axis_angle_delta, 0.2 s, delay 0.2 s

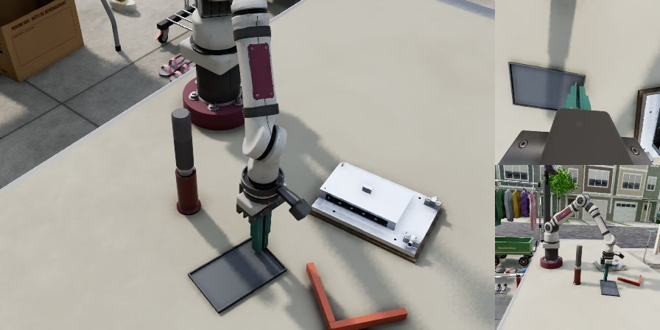R 337 -272 22, 0 0 -100, 16 99 0, 4. Camera 716 -785 821, -45 57 -69, 77 63 1

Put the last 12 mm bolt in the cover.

position: -0.4 -1.5 0.0; gripper: 0.7
